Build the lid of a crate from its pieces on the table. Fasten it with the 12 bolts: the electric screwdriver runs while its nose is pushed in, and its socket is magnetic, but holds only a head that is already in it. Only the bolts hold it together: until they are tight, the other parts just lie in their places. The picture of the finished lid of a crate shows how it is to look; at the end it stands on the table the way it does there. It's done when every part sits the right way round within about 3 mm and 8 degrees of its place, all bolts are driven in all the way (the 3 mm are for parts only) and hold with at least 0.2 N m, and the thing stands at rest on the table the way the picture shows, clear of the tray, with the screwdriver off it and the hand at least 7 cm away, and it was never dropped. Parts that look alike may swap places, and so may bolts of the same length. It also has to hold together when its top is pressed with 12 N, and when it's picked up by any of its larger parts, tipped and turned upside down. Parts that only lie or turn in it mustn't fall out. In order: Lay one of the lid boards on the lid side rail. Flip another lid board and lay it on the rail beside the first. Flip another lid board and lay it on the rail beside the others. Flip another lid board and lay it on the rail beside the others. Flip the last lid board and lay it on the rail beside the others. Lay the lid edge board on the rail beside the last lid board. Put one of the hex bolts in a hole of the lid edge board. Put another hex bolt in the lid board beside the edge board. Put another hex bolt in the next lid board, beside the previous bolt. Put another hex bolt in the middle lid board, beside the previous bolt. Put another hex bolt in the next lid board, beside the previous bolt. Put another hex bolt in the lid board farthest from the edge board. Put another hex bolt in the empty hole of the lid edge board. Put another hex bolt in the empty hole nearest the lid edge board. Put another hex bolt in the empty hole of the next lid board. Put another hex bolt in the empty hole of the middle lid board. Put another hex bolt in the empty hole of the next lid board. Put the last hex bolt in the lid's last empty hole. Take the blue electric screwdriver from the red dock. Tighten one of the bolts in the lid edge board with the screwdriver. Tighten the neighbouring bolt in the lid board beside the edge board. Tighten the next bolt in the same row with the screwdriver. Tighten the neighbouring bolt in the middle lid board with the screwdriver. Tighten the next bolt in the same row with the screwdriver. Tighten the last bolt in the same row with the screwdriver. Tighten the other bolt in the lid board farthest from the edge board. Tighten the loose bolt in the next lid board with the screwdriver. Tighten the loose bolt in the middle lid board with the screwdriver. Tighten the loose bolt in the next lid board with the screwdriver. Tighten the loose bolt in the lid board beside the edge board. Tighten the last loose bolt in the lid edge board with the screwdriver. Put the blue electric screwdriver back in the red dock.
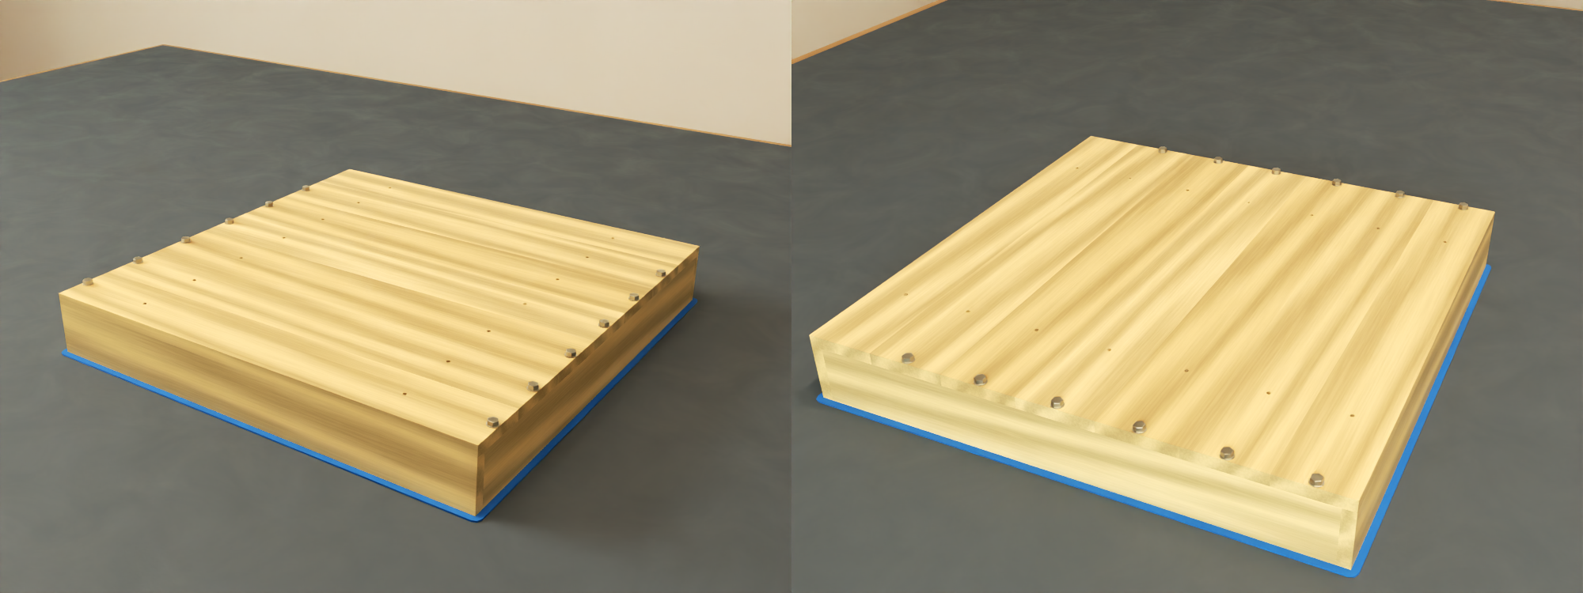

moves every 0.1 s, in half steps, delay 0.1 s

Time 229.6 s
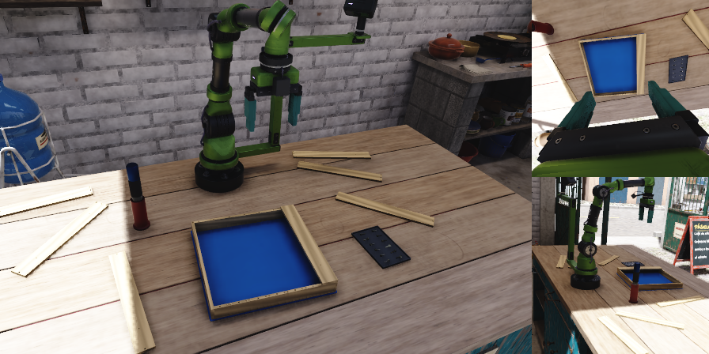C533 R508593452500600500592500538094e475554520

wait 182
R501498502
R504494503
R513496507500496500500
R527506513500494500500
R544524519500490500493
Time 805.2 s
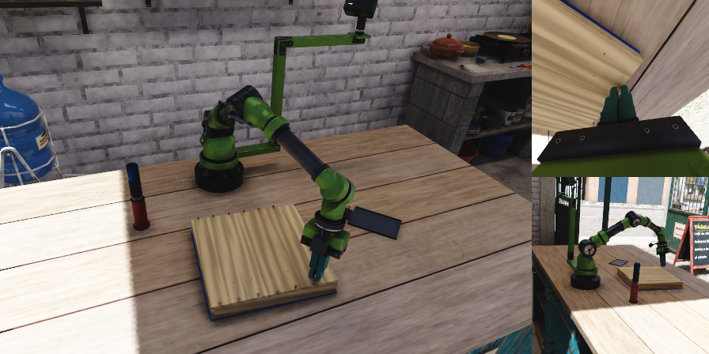C533 R538669409489598482585500448006e492588472

R500512500
R500510500
R503506501
R502502504
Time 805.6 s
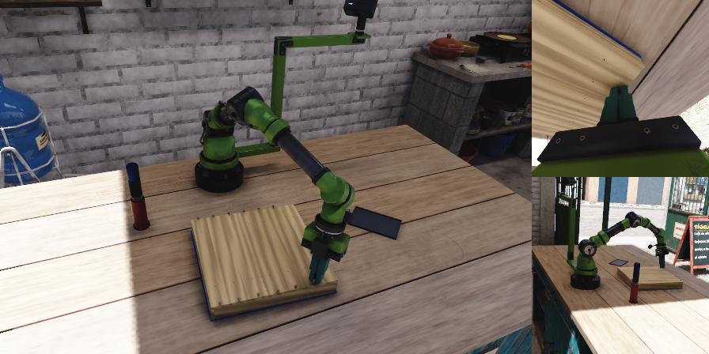C533 R538671410489598482585500448006e492589472

R496500502
R497500499
R503500496
R504502500
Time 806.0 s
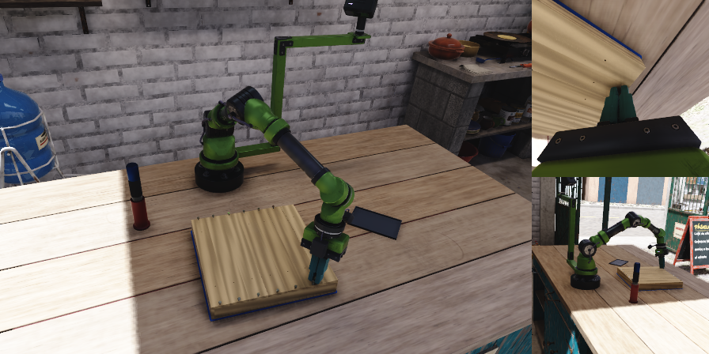C533 R538672410489598482585500448006e492589472

R500502504
R497502504500500500500
R496502497
R498504496
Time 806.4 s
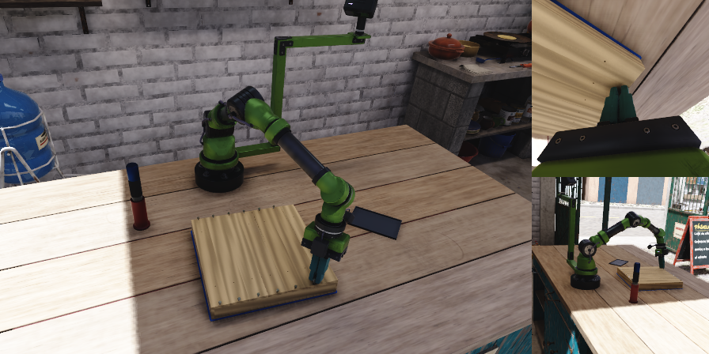C533 R538672410489598482585500448006e492589472

R500506500
hold
hold
hold
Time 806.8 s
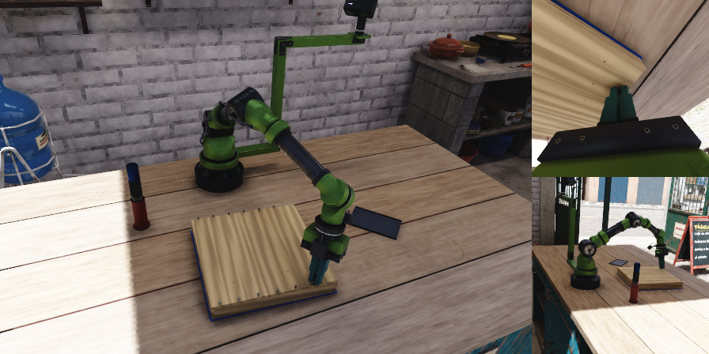C533 R538673410489598483585500448006e492590472

hold
hold
R500500500500500500515
R500500500500500500508
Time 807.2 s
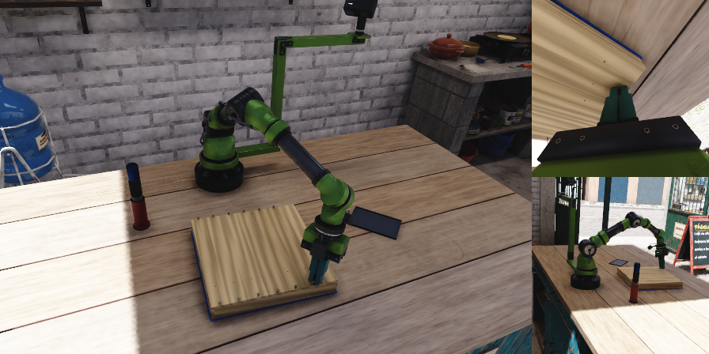C533 R538673410489598483585500448006e492590472

hold
hold
hold
hold
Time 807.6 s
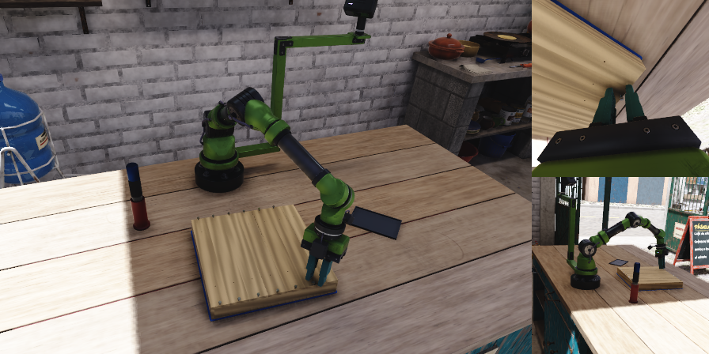C533 R538673410489598483585500448016e492590472

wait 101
R500496500
R500490500
R499474503500502500510
R494456510
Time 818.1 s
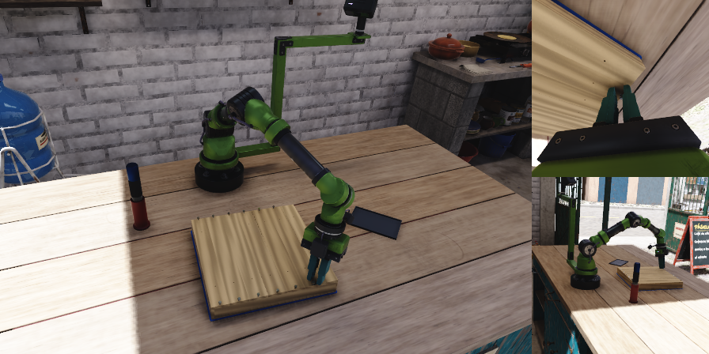C533 R538672410489598482585500448014e492589472

R489436517498502501531e480462522
R483422527498504501500
R479414536498506501524
R475412543498506501500
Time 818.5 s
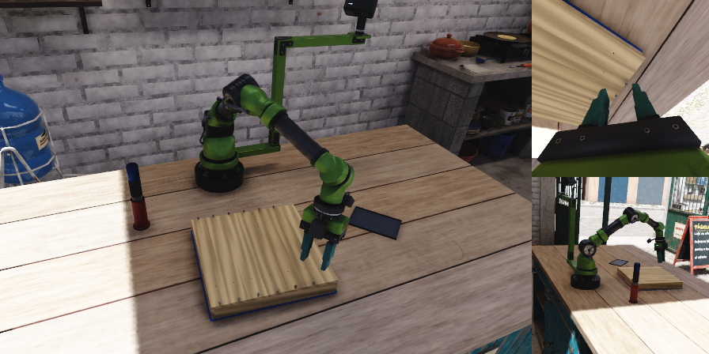C533 R536659414488598482584500446045e489581477

R470412546496506502503
R469414548496508502500
R466420555496508502500
R460428562497510504500
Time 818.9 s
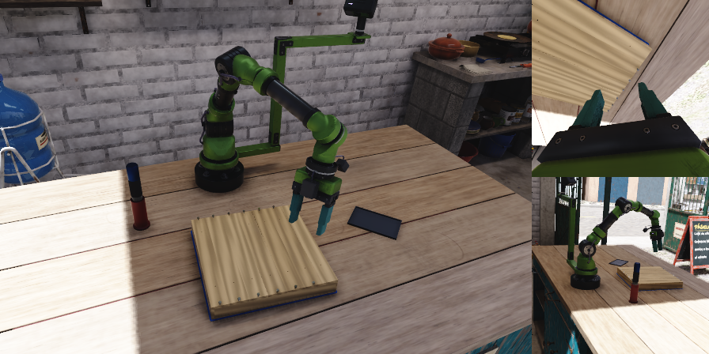C533 R530639424487597479581499442062e483568490

R454442567497510504500
R447458571497512504500
R439472573496514505500
R433486574496514505500
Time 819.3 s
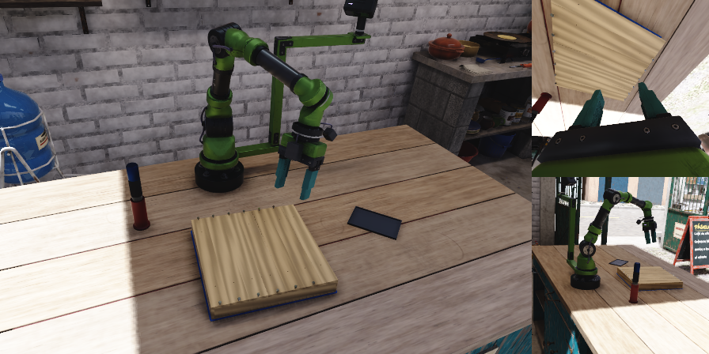C533 R520626438483596478577498436062e477558507

R428496573496514505500
R421500569496514505500
R417500562496514505500
R412500551497514504500
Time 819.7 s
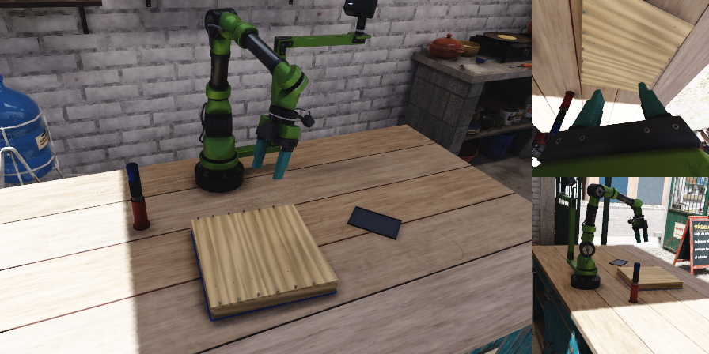C533 R504624454478594476570498429062e472553530

R404502537497512504500e499506580
R400502521498508505500
R396500510500508504500
R392500505499508503500
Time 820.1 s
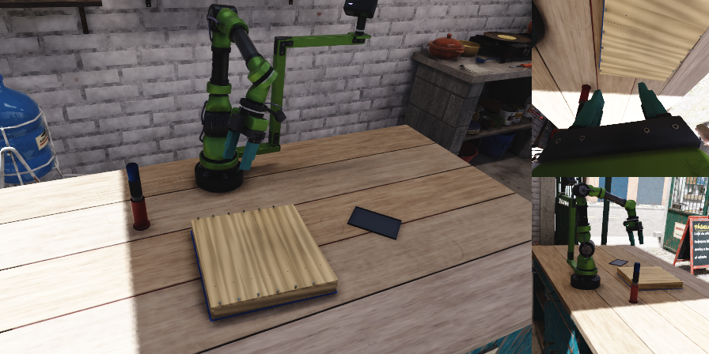C533 R484625462474593475564498423062e472554548

R392500501497510504500
R395500495497512506500
R395500495496514509500
R396502501496516509500
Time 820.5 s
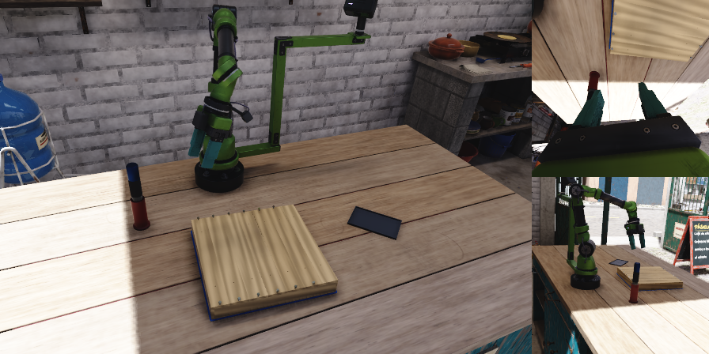C533 R461625463470592476558498419062e472555552

R399506511498518508500
R401512523498518510500
R409516528497518511500
R420514529496516509500
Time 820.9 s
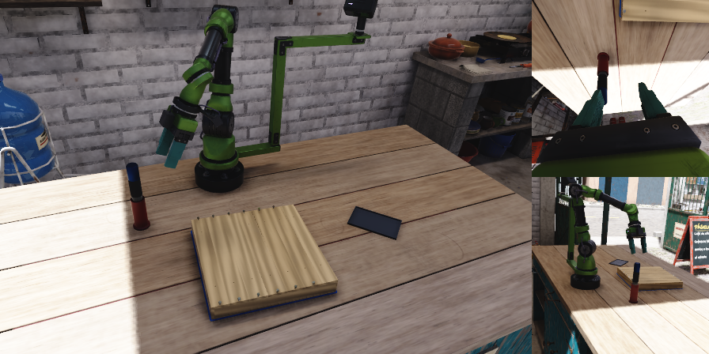C533 R436627466460589479546500411062e473555552

R439510526499514507500
R462506518500510504500
R481502510500506504500
R493500504499502503500
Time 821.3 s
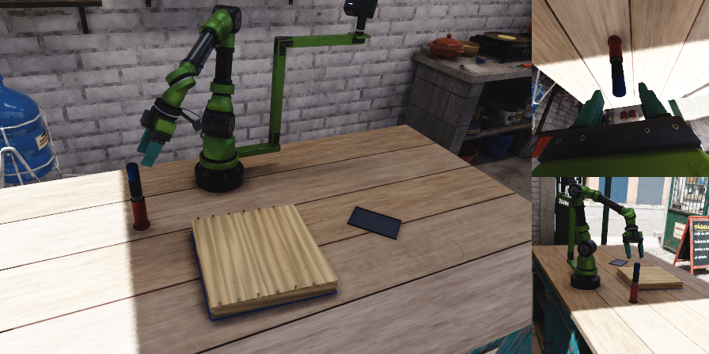C533 R425629470455587481538500408062e474555552

hold
R500500500
hold
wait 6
R497502499
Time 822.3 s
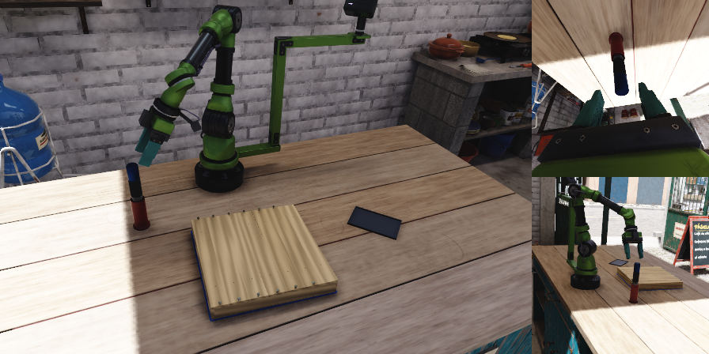C533 R424629471454587481538500407062e474555552

R491514496
R483530493500500500497
R474546489500500500507
R467556486500500500490
